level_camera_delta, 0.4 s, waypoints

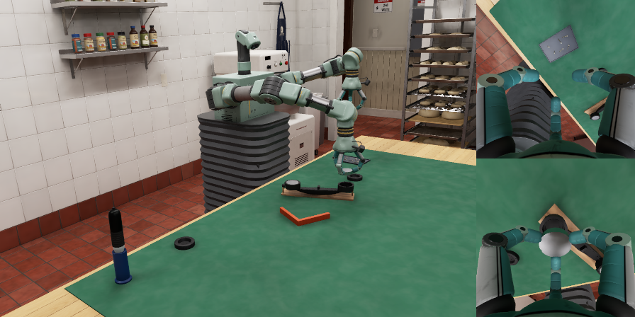R 394 563 1556, 3 100 -1, -100 3 8, 43, tips 0 -31 134, 26 16 133, -24 14 132. L 529 403 2030, 0 100 0, 76 0 -65, 56, tips 0 36 137, 31 -18 137, -31 -18 138. Base. Camera 671, -1 30 95, 100 5 0

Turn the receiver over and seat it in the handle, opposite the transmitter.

R506546504497502484485t500507497i490495495m511494494 L500500499500500500499t500500500i500500500m500500500 B500500500
